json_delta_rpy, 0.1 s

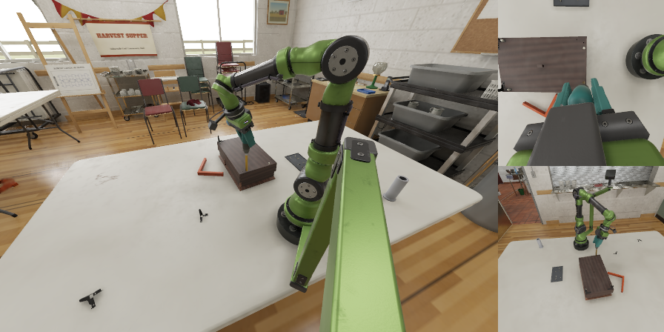R 261 -108 244, -20 -32 -93, -87 49 1, 39. Camera 16 421 561, 33 -73 -60, -91 -41 0

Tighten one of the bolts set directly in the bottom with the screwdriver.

{"arm": {"position": {"x": -0.4, "y": 0.1, "z": -0.2}, "grip": 0.30}}
